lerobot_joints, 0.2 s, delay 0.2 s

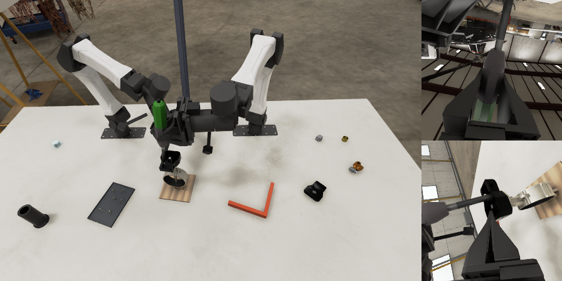R joints 65 -19 134 8 120 -88, 316 -36 195, 76 46 -47, -25 -46 -85, 0. L joints 27 -3 111 -9 26 -10, 350 -18 290, -3 -100 -6, 100 -3 5, 30. Camera 752 130 717, -66 -3 -75, 0 100 -3
{"right_j1.pos": 65.3, "right_j2.pos": -19.4, "right_j3.pos": 134.5, "right_j4.pos": 7.7, "right_j5.pos": 119.7, "right_j6.pos": -87.9, "right_grip.pos": 0, "left_j1.pos": 27.2, "left_j2.pos": -3.4, "left_j3.pos": 110.6, "left_j4.pos": -9.4, "left_j5.pos": 25.7, "left_j6.pos": -9.7, "left_grip.pos": 40}

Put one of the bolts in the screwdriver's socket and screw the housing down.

{"right_j1.pos": 65.3, "right_j2.pos": -19.4, "right_j3.pos": 134.5, "right_j4.pos": 7.7, "right_j5.pos": 119.7, "right_j6.pos": -87.9, "right_grip.pos": 0, "left_j1.pos": 27.3, "left_j2.pos": -3.4, "left_j3.pos": 110.4, "left_j4.pos": -8.1, "left_j5.pos": 26.2, "left_j6.pos": -10.2, "left_grip.pos": 27}
